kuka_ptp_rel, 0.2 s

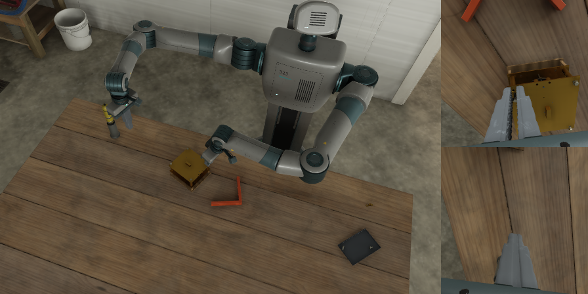R joints 102 89 -93 103 -88 98 -59, 442 -623 216, 0 0 -100, 95 -30 0, 0. L joints 84 -9 -93 91 87 -72 -11, 438 -267 111, -10 -26 -96, 93 -36 0, 8. Torso joints 668. Base. Camera 1239 27 1468, -54 -17 -82, -32 95 2

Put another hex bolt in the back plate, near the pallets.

R: GRIP(0.4)
L: PTP_REL {A1 -0.49, A2 0.08, A3 -0.44, A4 0.17, A5 -0.53, A6 0.35, A7 0.15}
L: GRIP(0.0)
